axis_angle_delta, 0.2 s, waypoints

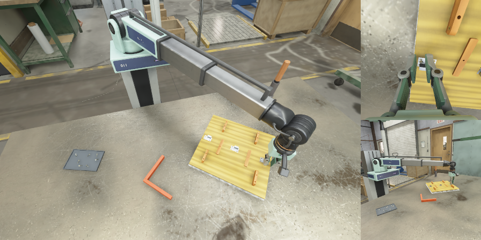R 846 448 47, 1 4 -100, -53 -85 -4, 15. Base. Camera 1029 27 670, -61 16 -77, 26 96 -1

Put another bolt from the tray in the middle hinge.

position: -0.5 -1.5 1.8; rotation: 0.11 -0.12 -0.99 6.1
